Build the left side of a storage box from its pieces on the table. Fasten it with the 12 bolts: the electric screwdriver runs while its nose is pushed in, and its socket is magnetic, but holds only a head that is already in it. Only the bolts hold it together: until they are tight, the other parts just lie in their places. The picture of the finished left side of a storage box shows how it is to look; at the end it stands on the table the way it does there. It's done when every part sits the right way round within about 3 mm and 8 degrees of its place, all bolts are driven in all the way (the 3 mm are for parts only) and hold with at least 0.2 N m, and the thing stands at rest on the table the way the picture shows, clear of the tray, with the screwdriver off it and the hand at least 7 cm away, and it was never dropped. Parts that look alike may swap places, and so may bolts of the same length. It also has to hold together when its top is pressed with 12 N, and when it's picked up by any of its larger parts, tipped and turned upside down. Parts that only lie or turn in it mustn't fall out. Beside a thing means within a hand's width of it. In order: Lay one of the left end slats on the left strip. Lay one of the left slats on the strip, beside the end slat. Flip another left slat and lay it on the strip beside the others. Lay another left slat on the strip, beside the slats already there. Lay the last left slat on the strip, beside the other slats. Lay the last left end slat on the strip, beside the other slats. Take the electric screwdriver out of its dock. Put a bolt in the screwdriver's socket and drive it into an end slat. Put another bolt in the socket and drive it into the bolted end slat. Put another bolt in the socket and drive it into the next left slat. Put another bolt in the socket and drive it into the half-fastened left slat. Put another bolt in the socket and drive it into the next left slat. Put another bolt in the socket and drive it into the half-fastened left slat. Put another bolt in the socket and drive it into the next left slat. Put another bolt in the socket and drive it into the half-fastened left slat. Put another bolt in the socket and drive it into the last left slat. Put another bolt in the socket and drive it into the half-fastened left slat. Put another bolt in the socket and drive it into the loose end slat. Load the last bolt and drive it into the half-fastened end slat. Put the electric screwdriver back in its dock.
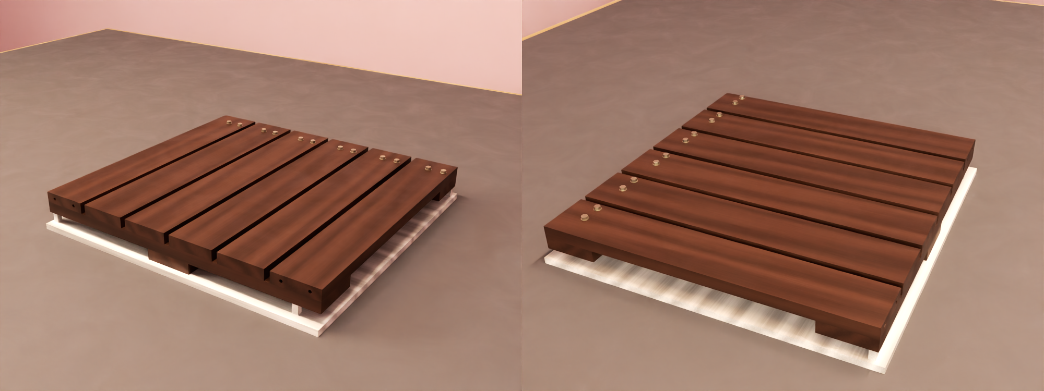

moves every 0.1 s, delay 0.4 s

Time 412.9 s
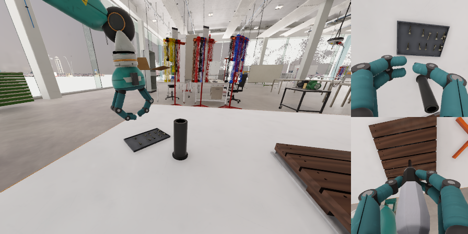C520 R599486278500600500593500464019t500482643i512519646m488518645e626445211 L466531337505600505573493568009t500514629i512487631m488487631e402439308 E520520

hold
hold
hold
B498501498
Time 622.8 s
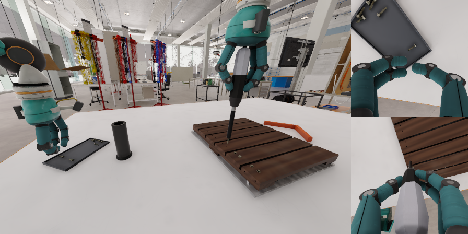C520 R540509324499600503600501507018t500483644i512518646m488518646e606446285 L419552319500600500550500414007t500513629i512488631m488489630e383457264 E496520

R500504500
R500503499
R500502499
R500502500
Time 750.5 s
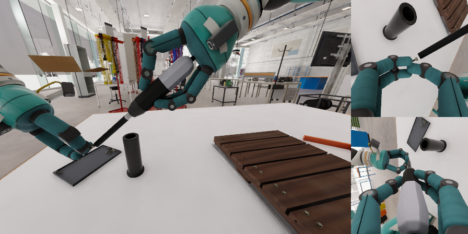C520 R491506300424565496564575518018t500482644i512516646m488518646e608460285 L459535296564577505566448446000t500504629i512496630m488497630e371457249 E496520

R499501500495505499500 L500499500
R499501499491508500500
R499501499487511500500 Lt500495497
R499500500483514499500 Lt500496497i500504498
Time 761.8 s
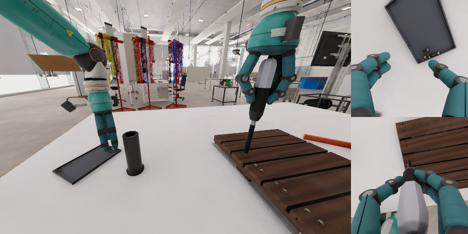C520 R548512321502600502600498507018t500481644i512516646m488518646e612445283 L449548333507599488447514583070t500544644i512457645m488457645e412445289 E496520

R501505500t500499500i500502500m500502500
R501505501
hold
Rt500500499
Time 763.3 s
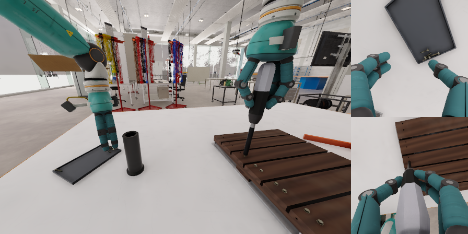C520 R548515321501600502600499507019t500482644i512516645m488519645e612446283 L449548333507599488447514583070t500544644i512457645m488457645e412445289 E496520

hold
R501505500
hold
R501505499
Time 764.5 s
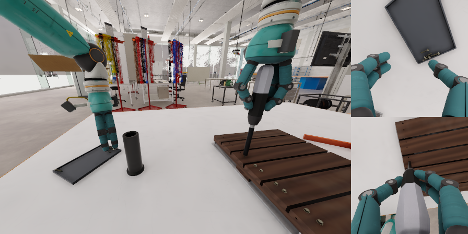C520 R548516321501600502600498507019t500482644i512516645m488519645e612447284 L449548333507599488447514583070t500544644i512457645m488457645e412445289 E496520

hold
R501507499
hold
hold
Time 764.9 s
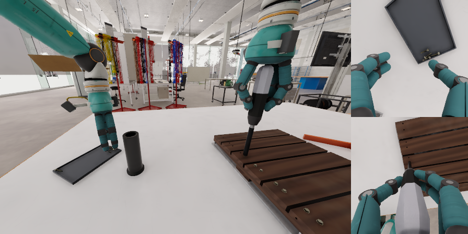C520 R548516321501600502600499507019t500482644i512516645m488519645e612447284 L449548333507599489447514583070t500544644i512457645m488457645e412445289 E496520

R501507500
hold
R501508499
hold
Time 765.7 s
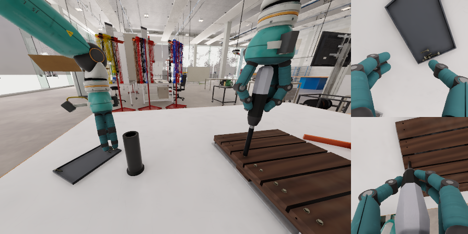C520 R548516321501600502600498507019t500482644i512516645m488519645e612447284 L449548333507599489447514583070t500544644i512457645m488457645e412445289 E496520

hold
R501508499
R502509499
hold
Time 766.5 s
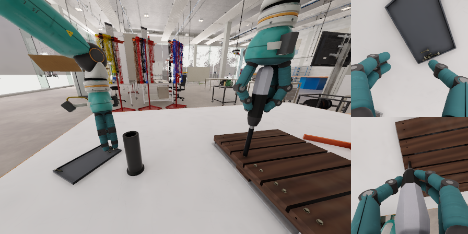C520 R548516321501600502600498507019t500482644i512516645m488519645e612447284 L449548333507599489447514583070t500544644i512457645m488457645e413445289 E496520

R501510499
hold
Rt500527486
hold
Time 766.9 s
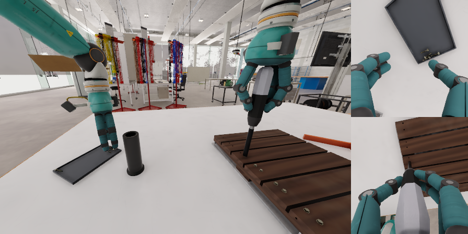C520 R548516321501600502600498507019t500482644i512516645m488519645e612447284 L449548333507599489447514583070t500544644i512457645m488457645e413445289 E496520

hold
R502510499
hold
R502510499
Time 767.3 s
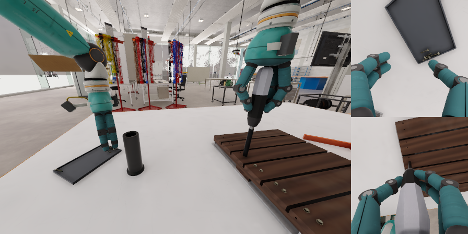C520 R548517321501600502600498507019t500482644i512516645m488519645e612447284 L449548333507599489447514583070t500544644i512457645m488457645e413445289 E496520

hold
R501510499
R501511499
hold
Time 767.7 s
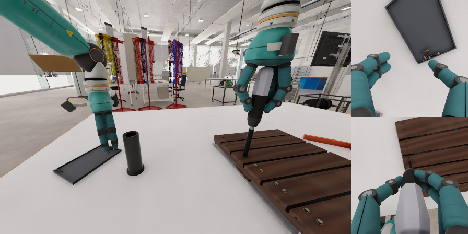C520 R548517321501600502600498507019t500482644i512516645m488519645e612447284 L449548333507599489447514583070t500544644i512457645m488457645e413445289 E496520

hold
hold
hold
hold
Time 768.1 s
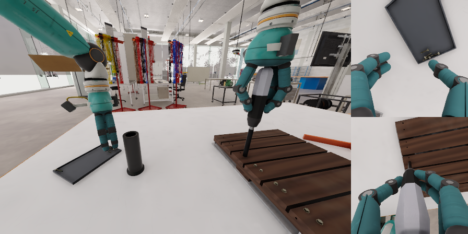C520 R548517321501600502600498507019t500482644i512516645m488519645e612447284 L449548333507599489447514583070t500544644i512457645m488457645e413445289 E496520

R501511499
hold
hold
hold
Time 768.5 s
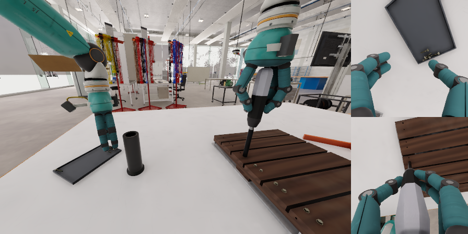C520 R548517321501600502600498507019t500482644i512516645m488519645e612447284 L449548333507599489447514583070t500544644i512457645m488457645e413445289 E496520

hold
hold
hold
hold
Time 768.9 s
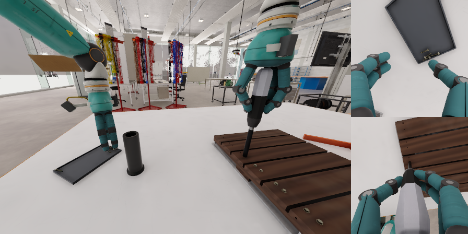C520 R548517321502600502600498507019t500482644i512516645m488519645e612448284 L449548333507599489447514583070t500544644i512457645m488457645e413445289 E496520

R502510499
hold
hold
hold
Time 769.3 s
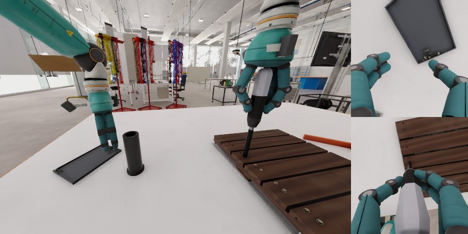C520 R548517321502600502600498508018t500482644i512516645m488519645e612448284 L449548333507599489447514583070t500544644i512457645m488457645e412445289 E496520

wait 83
L500501501500502500500
R501509499 L499501501501506500500
R501507499 L497501501501513500500
R501503499 L494500502502524500500
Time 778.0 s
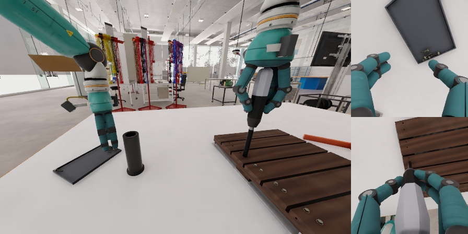C520 R548517321501600502600498507018t500482644i512516645m488519645e612448284 L449548333507599489447514583070t500544644i512457645m488457645e412445289 E496520

R501498499 L491500502502533500500
R501491499 L489500502502541500500
R501486499 L486501501502546501500
R500480500t500528486 L486500501502548501500e496501497
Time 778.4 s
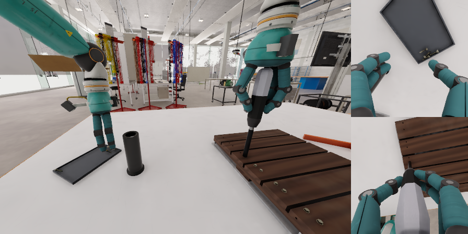C520 R548517321501600502600498507019t500482644i512516645m488519645e612447284 L448548333506599489460512591070t500544644i512457645m488457645e412446289 E496520

R500481500 L486501500501548501500
R499486501 L488501502500549502500
R500494500 L487506500498547503500
L489500502498542502500
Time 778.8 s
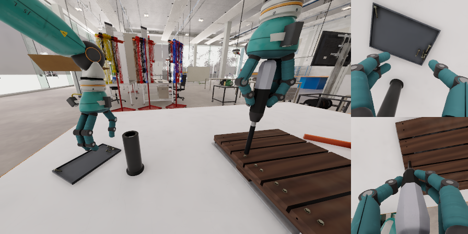C520 R548512320501600502600498507019t500482644i512516645m488519645e612446283 L442547333498600491521509597070t500544644i512457645m488457645e409447287 E496520

R500498500 L490499500498535501500
L493500499498524501500
L496501500499514501500e501498501
L498501500500507501500
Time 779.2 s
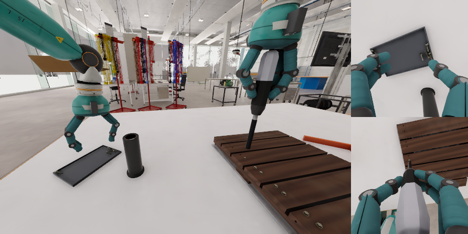C520 R549508317502600502600498507019t500482644i512517646m488519646e612444278 L437549330490599494579511560070t500544644i512457645m488457645e407449282 E496520

hold
hold
hold
hold
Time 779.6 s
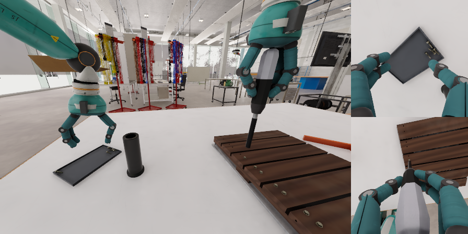C520 R549508317502600501600498507019t500482644i512517646m488519646e612444278 L435548330487599496594514532070t500544644i512457645m488457645e406449282 E496520

hold
hold
hold
hold
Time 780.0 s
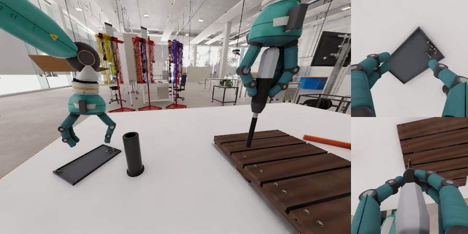C520 R549507317502600502600498507019t500482644i512517646m488519646e612443278 L434548330487599496594514531070t500544644i512457645m488457645e406448282 E496520

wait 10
L501502499500497500500
L501505498500493500500
L502510496500488500500
L503515495500484500500
L503516495500485500500
L502514496500490500500
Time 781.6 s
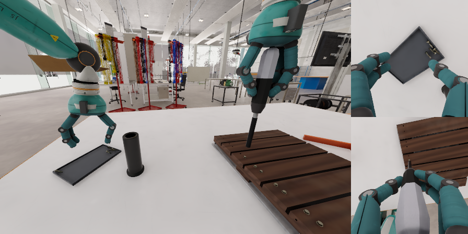C520 R548507317502600502600498507019t500482644i512517646m488519646e612443278 L435548330487599495593514534070t500544644i512457645m488457645e406448282 E496520

L499510497
L497507497500499500500
L495503496
L493501494
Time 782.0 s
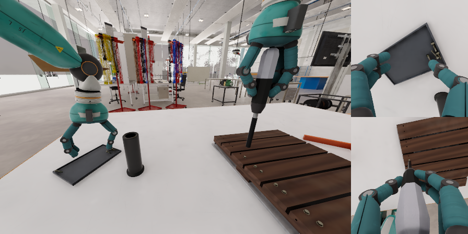C520 R549507317502600501600498507019t500482644i512517646m488519646e612444278 L436554328488599493584514553070t500544644i512457645m488457645e407451283 E496520

L491501494
L491501494t500499500
L492500494
L492498495
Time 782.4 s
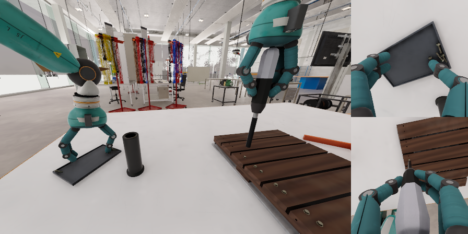C520 R548507317502600502600498507019t500482644i512517646m488519646e612444278 L434556326488599493583514554071t500545644i512457645m488457645e407453283 E496520

L494496496500499500500
L496493498500498500500t500499499i500501499m500501499
L500491500501494500500t500498499i500501500m500501500
L504492502502487499500t500492500i500505500m500506500
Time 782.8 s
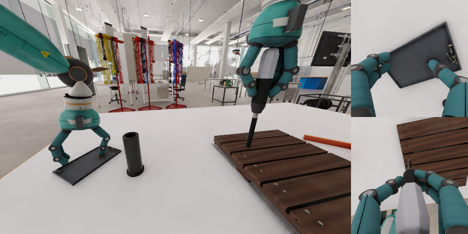C520 R549507317502600501600498507019t500482644i512517646m488519646e612444278 L431557324488599493583514554070t500544644i512457645m488457645e403452281 E496520

L508495504503479499500t500484498i500512499m500512499e505494501
L510497506504473499500t500475494i500519496m500520496
L511498507504469499500t500474491i500521495m500521495
L511500506503468499500t500483492i500514495m500514495
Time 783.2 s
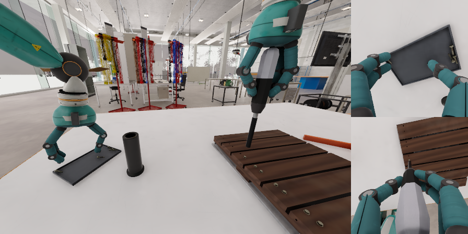C520 R549507317502600502600498507019t500482644i512517646m488519646e612444278 L430554323489599493579513560067t500542643i512458645m488458645e401450280 E496520

L511498506504468499500t500493495i500507496m500507496
L511498506504469498500t500500499m500502498
L511498505503469498500t500495492i500513483m500513483
L511499506502468498500t500492483e509496504
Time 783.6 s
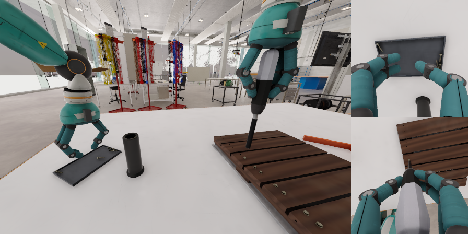C520 R549508317502600501600498507019t500482644i512517646m488519646e612444278 L434553326493600494548508588019t500515637i512479641m488479641e404449281 E496520

L511499506502469498500t500494485i500508488m500508488
L511499505502471498500t500506504i500496504m500496504
L508498504501476498500t500506507m500496505
L505500503500483498500t500506508i500496506m500496506
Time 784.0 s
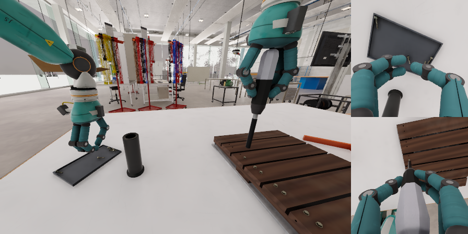C520 R548508317502600502600498507019t500482644i512517646m488519646e612444278 L439552328498600497502503600001t500508629i512490630m488490630e406448282 E496520

L503500502500490499500m500498503
L501500500
hold
hold
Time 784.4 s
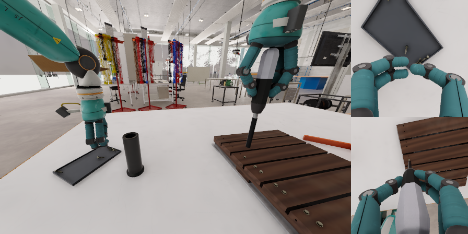C520 R548507317502600502600498507019t500482644i512517646m488519646e612444278 L443551331501600499464501593003t500510627i512490629m488491628e409446283 E496520

hold
hold
hold
hold
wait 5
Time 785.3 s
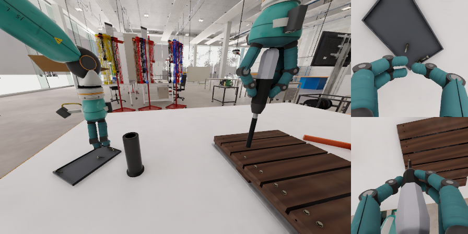C520 R548507317502600501600498507019t500482644i512517646m488519646e612444278 L444551331502600499459502591006t500512629i512489630m488489631e410446283 E496520

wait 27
L500500500500499500500
L500500500500495499500
L501500500499490498500
L501501501498481498500
L501500501497474497500
L501500501496472496500
L500500501496473496500e493507498
L500500500497480498500
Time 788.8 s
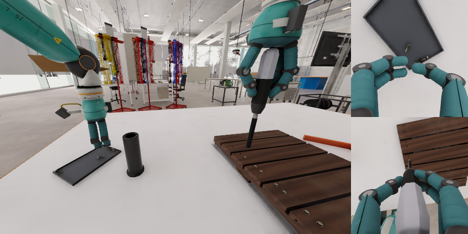C520 R548507317502600502600498507019t500482644i512517646m488519646e612444278 L444551331503600499452503588006t500512629i512489630m488489631e409446283 E496520

L500500500498488499500
L501501500499494499500
hold
hold
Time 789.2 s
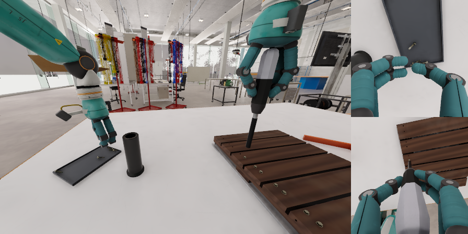C520 R549507317502600501600498507019t500482644i512517646m488519646e612443278 L444552331509599496422510562006t500512629i512489630m488489631e408448283 E496520

hold
hold
hold
hold
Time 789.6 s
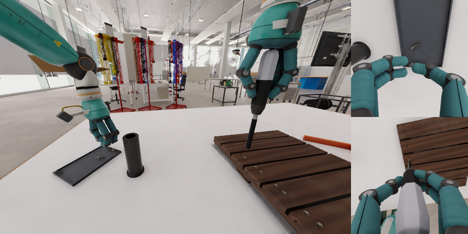C520 R548508317502600501600498507019t500482644i512517646m488519646e612444278 L444552331511599495415512552006t500512629i512489630m488489631e408449283 E496520

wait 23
Rt500527486
hold
hold
hold
hold
hold
hold
Lt500501500i500499500m500499500
L499499499500504500500
L499499499501510501500t500502500i500497500m500498500
L497499498502519501500t500504500i500496500m500496500
L495499498503528502500t500502500i500498500m500498500
L492499497503537502500t500507500i500493500m500493500
L492498496503543502500t500502500i500498500m500498500
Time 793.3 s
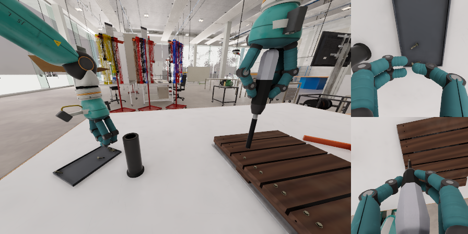C520 R548508317502600501600498507019t500482644i512517646m488519646e612444278 L444552331511599495418512556007t500513629i512488630m488488631e408449283 E496520

L491497496503545502500t500510501i500491500m500490500
L491497496502546503500t500501500i500498500m500498500
L491498496501546503500t500508500i500491500m500491500
L492498497500546503500t500501500i500499500m500499500
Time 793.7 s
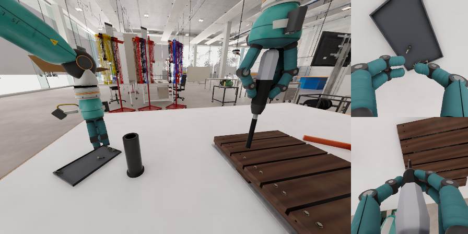C520 R548508317502600501600498507019t500482644i512517646m488519646e612444278 L442551330506600495452507587017t500518629i512483630m488484631e406449282 E496520

L492497497499546503500t500509501i500491500m500491500e498498499
L493497497499546503500t500501500i500499500m500499500
Rm500478491 L492498497498547503500t500508500i500492501m500492501
L491497497497546503500t500503502i500498501m500498501
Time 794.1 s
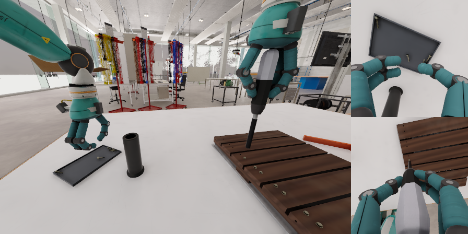C520 R549508317502600501600498507019t500482644i512517646m488519646e612444278 L438550328499600496518504598030t500524629i512477631m488477631e403450280 E496520

L492499496496542503500t500506502i500491504m500492504
L493499497497536503500t500505505i500492507m500493507e499497498
L495498498498527502500t500506506i500489511m500489511
L497498499498518501500t500509511i500496508m500495508
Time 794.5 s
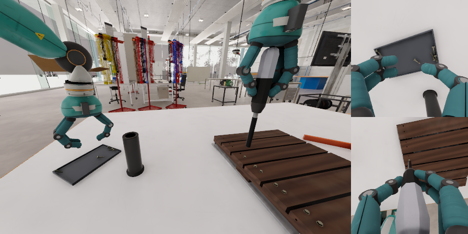C520 R548507317502600502600498507019t500482644i512517646m488519646e612443278 L434548327492600497577508564042t500530630i512471631m488471631e401449279 E496520

L498501498498509501500i500495506m500495506
hold
Lm500498502
hold
